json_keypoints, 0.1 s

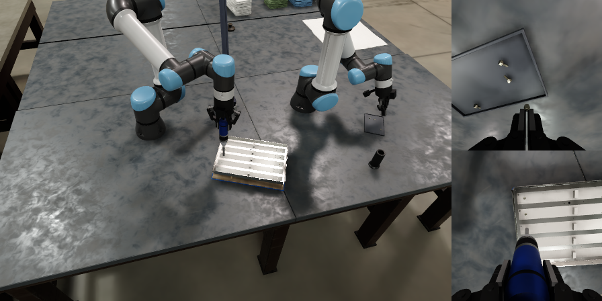R 349 -108 230, 1 -1 -100, 50 87 0, 38. L 275 756 59, 30 23 -92, -62 79 0, 2. Camera 1227 -321 1076, -65 16 -74, 24 97 0
{"right": {"points": [348.0, -107.4, 349.9, 334.3, -133.4, 230.1, 363.1, -83.4, 229.8]}, "left": {"points": [238.6, 728.6, 170.1, 268.1, 765.0, 59.1, 281.5, 747.9, 59.2]}}

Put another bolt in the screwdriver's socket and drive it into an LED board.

{"right": {"points": [347.7, -107.4, 346.3, 343.2, -117.1, 226.4, 353.3, -99.5, 226.3]}, "left": {"points": [238.7, 728.6, 170.2, 268.6, 764.3, 59.2, 281.0, 748.6, 59.2]}}
